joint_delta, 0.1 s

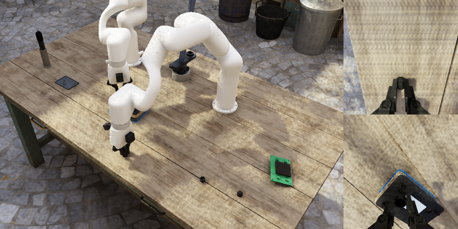R joints 83 2 -45 139 1 40 -14, 383 -74 859, 0 0 -100, -78 62 0, 21. L joints 34 37 -22 101 19 46 -87, 618 182 797, 0 0 -100, -100 0 0, 14. Camera 1283 988 1878, -59 -48 -65, -63 77 0

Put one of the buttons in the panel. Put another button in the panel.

R498507502504510489492489 L500500500500500500500495
